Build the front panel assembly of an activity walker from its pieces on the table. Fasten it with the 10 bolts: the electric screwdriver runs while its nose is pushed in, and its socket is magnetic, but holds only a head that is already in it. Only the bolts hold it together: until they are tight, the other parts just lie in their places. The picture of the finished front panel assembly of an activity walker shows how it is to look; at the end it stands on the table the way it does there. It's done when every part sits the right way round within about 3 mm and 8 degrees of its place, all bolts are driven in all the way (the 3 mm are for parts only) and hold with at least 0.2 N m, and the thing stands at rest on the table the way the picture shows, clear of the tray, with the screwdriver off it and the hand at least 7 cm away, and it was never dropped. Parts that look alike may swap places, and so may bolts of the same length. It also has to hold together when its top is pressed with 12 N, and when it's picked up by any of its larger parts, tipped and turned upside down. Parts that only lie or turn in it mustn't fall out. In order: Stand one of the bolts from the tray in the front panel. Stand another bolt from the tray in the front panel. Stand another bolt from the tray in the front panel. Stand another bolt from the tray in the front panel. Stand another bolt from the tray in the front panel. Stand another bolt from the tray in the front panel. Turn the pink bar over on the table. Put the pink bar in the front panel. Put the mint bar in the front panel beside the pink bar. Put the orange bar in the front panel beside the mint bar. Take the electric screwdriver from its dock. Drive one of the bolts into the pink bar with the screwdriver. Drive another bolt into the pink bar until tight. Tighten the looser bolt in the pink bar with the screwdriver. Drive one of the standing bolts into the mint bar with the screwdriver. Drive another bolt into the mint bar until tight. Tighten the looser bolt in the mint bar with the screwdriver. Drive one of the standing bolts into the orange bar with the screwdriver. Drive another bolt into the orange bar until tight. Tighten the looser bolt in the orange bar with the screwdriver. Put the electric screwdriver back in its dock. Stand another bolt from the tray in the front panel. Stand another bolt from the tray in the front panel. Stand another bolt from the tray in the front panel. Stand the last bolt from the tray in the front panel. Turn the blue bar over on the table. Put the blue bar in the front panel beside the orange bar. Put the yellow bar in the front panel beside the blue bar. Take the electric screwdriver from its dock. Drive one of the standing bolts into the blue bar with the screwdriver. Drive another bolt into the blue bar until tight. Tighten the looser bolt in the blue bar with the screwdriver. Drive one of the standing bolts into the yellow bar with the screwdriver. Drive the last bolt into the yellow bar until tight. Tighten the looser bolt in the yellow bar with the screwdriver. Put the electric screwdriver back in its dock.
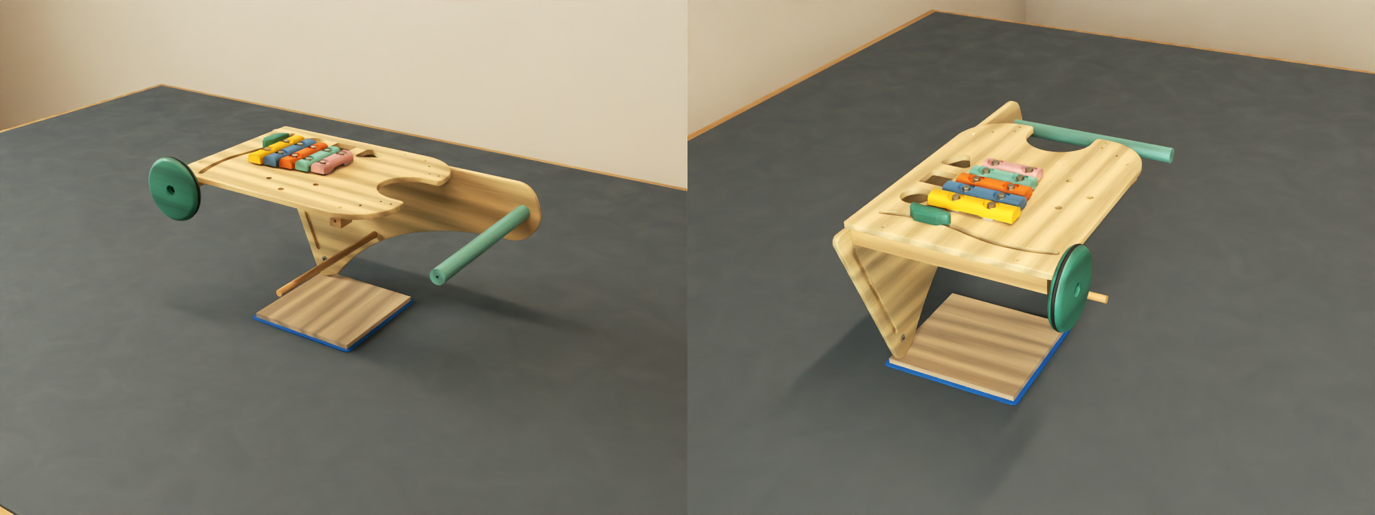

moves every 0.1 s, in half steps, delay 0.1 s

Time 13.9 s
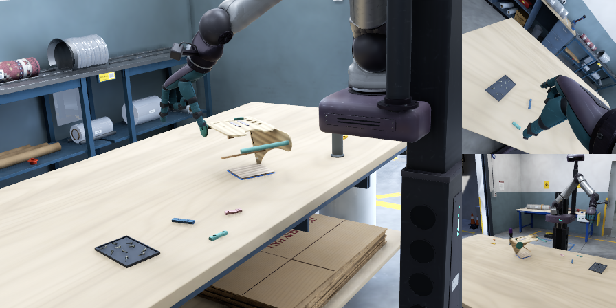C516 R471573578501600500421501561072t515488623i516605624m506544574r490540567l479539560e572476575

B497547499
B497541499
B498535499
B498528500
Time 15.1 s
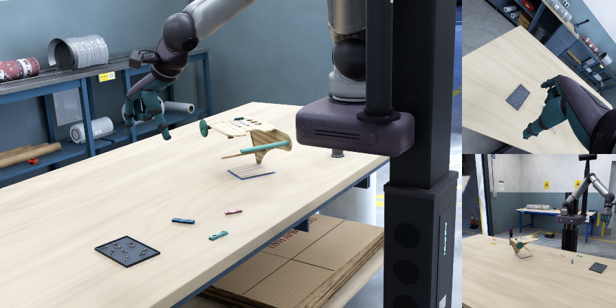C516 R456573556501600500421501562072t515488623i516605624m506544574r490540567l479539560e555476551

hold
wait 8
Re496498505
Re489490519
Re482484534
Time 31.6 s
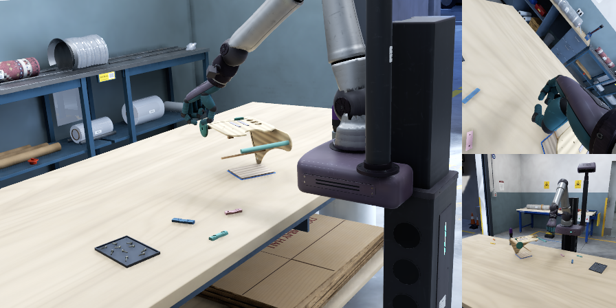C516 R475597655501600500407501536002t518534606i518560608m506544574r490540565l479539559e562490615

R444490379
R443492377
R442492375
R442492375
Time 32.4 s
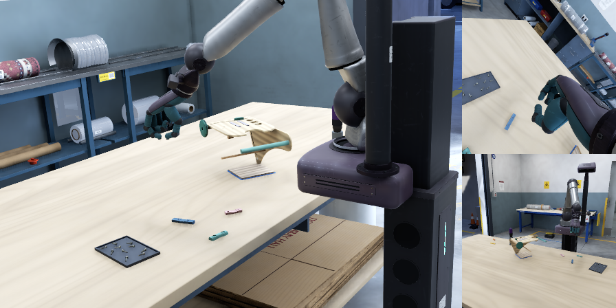C516 R454595613501600500407501536002t518534606i518560608m506544574r490540565l479539559e552491595

R457496406
R467498424
R478496441
R487496463
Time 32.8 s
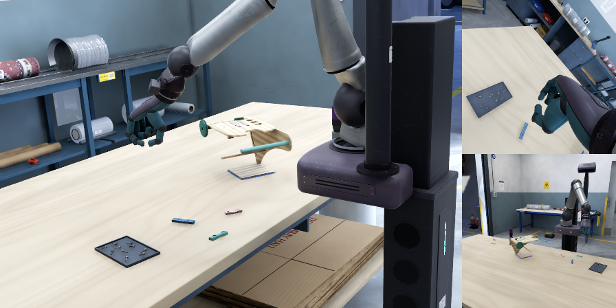C516 R447595600501600500407501536002t518534606i518560608m506544574r490540565l479539559e548493590

R494496480
R500498493
hold
hold
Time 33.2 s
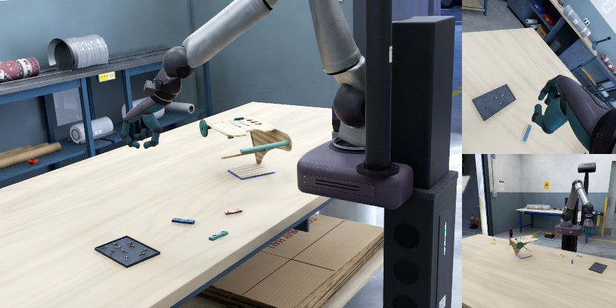C516 R446594596501600500407501536002t518534606i518560608m506544574r490540565l479539559e547493587

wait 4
R503500501
R503506501e498508494
R503518501e498520494
R503534501e499536496
R503548501e500550500
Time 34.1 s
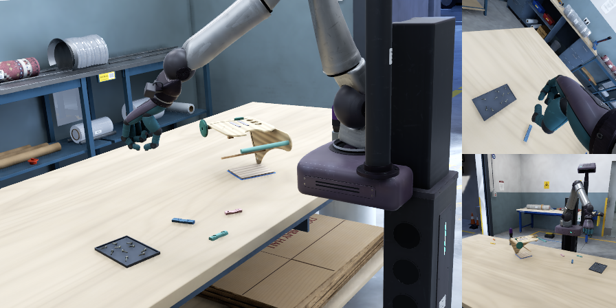C516 R446596596501600500407501536002t518534606i518560608m506544574r490540565l479539559e547495587

R503560501e500564500
R503570501e503574501
R502578499e503584501
R502582499e506594501
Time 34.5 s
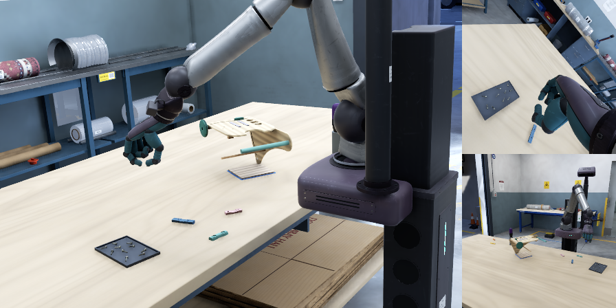C516 R446607596501600500407501536002t518534606i518560608m506544574r490540565l479539559e546504587

R502584499e511602502
R503584501e514608503
R503582501e520614506
R503576501e526614507
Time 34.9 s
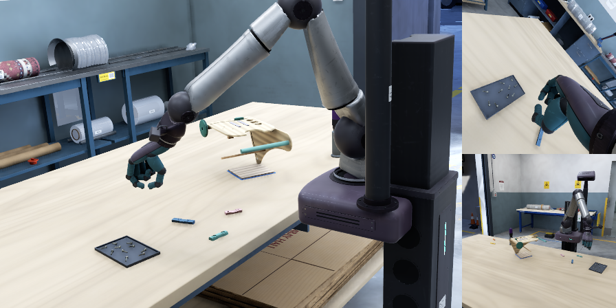C516 R446622596501600500407501536002t518534606i518560608m506544574r490540565l479539559e544515586

R501566502e532612508
R501554502e534606508
R501540502e536594507
R503526501e536578507
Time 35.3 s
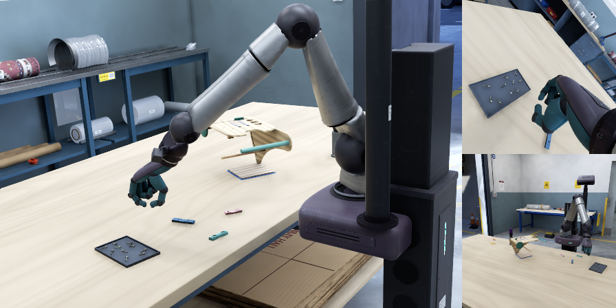C516 R446634596501600500407501536002t518534606i518560608m506544574r490540565l479539559e543528586

Re533560507
Re526542507
hold
hold
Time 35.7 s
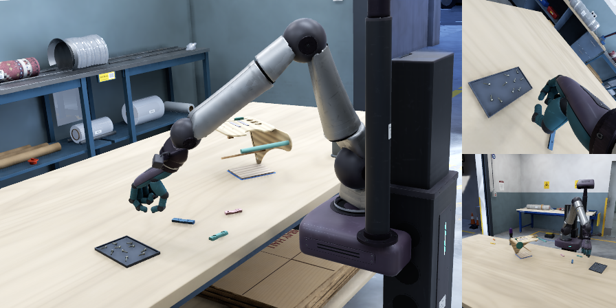C516 R446636596501600500407501536002t518534606i518560608m506544574r490540565l479539559e546534586

hold
hold
hold
hold
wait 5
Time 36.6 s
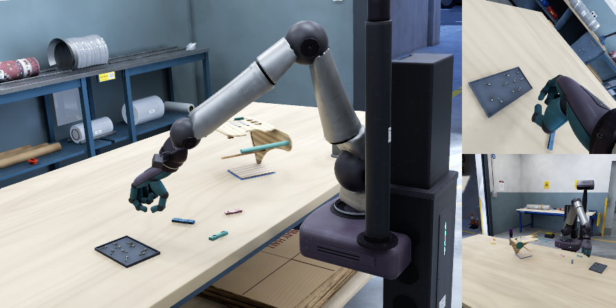C516 R446636596501600500407501536002t518534606i518560608m506544574r490540565l479539559e547535587

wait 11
R501498490
R500498474498502501500
R497506452498504501500
R496520433500508500500
R495534427500510500500
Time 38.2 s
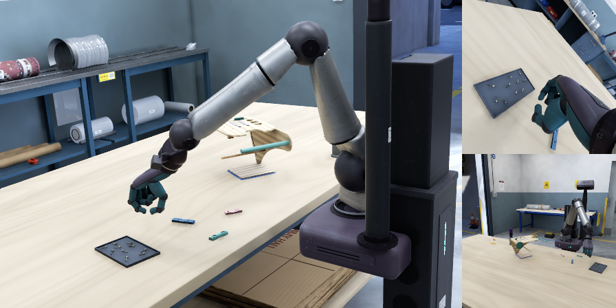C516 R446636592501600499407501537002t518534606i518560608m506544574r490540565l479539559e547536585

R495542434500510500500
R496544454500508500500
R499542477
R502534492
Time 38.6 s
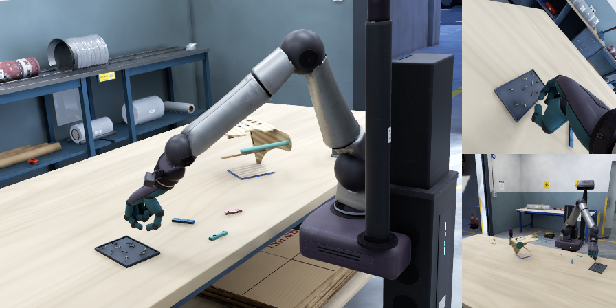C516 R444643581501600499409501542002t518534606i518560608m506544574r490540565l479539559e543539576

R503522498500502500500
hold
hold
R503500501
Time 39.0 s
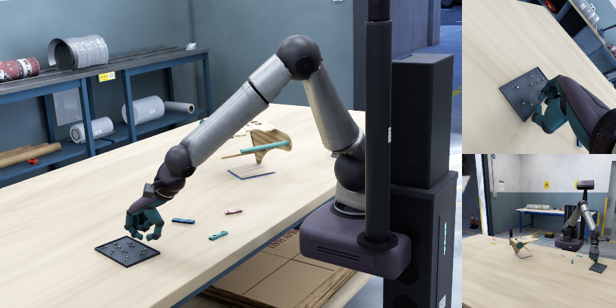C516 R444648580501600499410501543002t518534606i518560608m506544574r490540565l479539559e541541573

hold
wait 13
R500502500
R499506498
R498510497
